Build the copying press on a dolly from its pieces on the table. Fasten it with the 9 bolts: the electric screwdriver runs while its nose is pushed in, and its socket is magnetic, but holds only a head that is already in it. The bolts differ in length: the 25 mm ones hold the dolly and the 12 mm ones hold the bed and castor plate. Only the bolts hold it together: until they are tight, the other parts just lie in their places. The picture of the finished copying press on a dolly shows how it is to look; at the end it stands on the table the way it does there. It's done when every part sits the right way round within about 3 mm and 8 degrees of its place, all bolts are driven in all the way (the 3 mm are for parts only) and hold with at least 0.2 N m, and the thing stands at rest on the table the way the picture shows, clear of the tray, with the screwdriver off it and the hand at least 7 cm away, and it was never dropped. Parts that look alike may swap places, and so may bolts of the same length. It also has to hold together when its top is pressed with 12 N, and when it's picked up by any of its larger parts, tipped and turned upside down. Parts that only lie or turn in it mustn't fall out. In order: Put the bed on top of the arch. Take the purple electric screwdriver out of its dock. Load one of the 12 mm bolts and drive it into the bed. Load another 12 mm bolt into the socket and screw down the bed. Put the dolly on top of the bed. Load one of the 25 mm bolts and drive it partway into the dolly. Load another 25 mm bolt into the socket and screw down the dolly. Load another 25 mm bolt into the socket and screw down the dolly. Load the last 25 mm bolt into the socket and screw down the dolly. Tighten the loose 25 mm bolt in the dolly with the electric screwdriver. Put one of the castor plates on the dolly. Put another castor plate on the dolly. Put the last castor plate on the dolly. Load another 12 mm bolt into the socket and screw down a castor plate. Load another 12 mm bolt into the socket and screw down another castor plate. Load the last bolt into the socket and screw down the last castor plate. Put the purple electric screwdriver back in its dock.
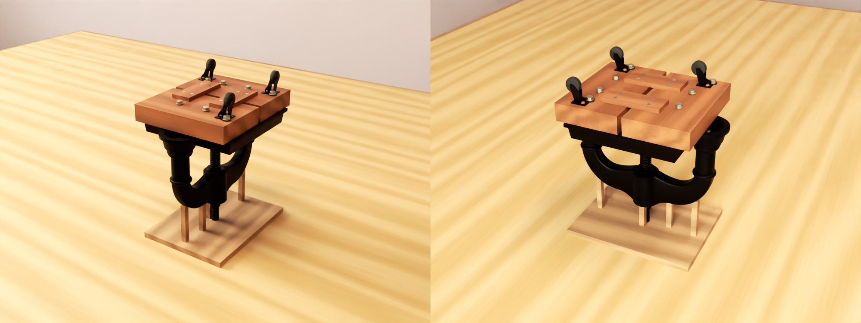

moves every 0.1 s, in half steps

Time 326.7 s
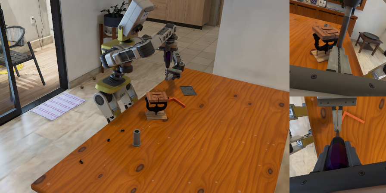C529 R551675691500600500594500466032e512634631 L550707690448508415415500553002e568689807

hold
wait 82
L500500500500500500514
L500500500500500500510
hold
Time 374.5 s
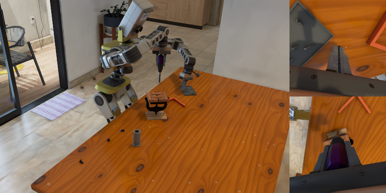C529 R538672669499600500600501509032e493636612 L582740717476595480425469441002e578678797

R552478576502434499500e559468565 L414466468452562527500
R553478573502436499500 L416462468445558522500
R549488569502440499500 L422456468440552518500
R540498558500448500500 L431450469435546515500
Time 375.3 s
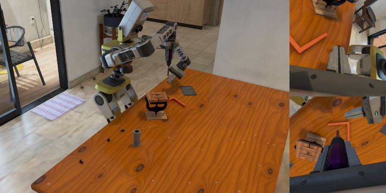C529 R552671690500600501576499565032e512634632 L554718703438547437422453541002e570682807

R500506500 L483446470420504488500
L494454471424496483500
L499466470435492481500
L499476467449492482500
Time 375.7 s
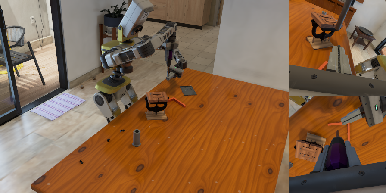C529 R552672690500600500576500565032e512634632 L553709697444516418417488554002e566687811

L495486468466492487500
L491494471480494491500
L489498478
L490500485
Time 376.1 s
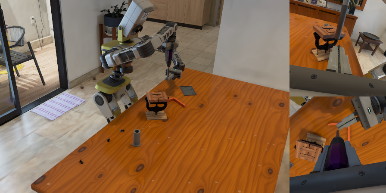C529 R552672690500600500576500564032e512634632 L551707691448508415415500552002e565693809

L494500492
hold
hold
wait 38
R497504505
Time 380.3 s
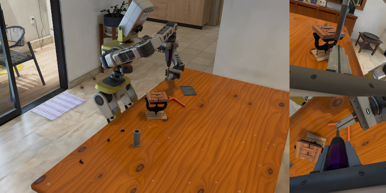C529 R552672690500600500576500564032e512634632 L550707691448508415415500552002e566693808

R490510510
R492512509
R497508503 L500498500
R500504500
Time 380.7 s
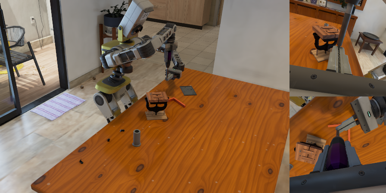C529 R551674691500600500576500565032e512635632 L550707691448508415415500552002e566693808

R500504500
R498502501500512500500
R500502500500526500500
R500500500500534500500
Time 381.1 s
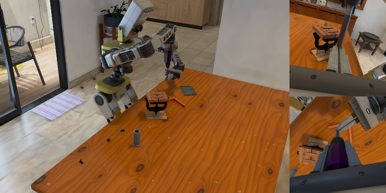C529 R551675691500600500584500554032e512635632 L551707691448508415415500552002e566693808

R500500500500536500500
R500498500500536500500
R500498500500536500500
R500498500500536500500
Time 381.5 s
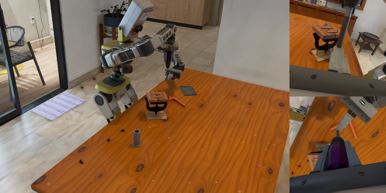C529 R551675691500600500596500530032e511633632 L551707691448508415415500552000e566693808

R500498500500536500500
R500498500500536500500
R500498500500534500500
R500498500500534500500
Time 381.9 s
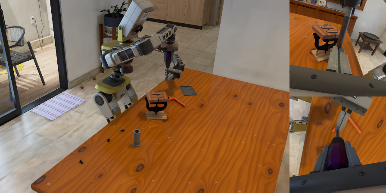C529 R551675691500600501600500503032e510631632 L550707691448508415415500552002e566693808

R500500500500536500500
R498498501500536500500
R497498500499536498500
R498498501500536500500
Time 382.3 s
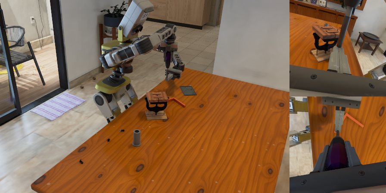C529 R551675691500600501597500476032e509629633 L550707691448508415415500552000e566693808

R500500500500536500500
R500500500500536500500 L500500500
R500498500500534500500
R499498498
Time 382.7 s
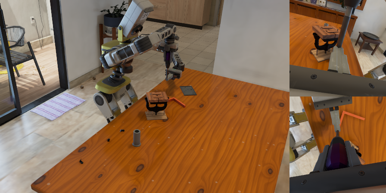C529 R551675691500600501588500452032e508628633 L550707691448508415415500553000e566693808

R500498500500500500500
R500498500500494500500
R500498500500496500500
hold
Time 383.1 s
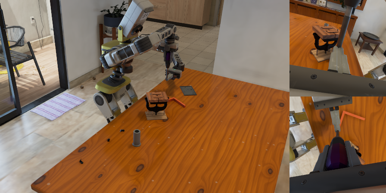C529 R551675691500600501589500455032e508628633 L550707691448508415415500552000e566693808

hold
Re526552491
hold
hold
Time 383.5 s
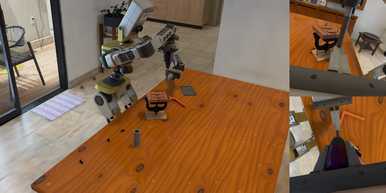C529 R551675691500600501589500455032e512635632 L551707691448508415415500552000e566694808

R498498501
hold
hold
hold
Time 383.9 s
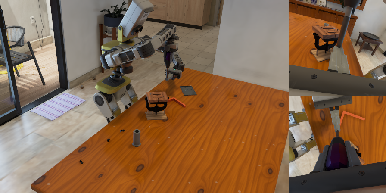C529 R551675691500600501589500455032e512634632 L550707691448508415415500552000e566694808

hold
hold
hold
hold
hold
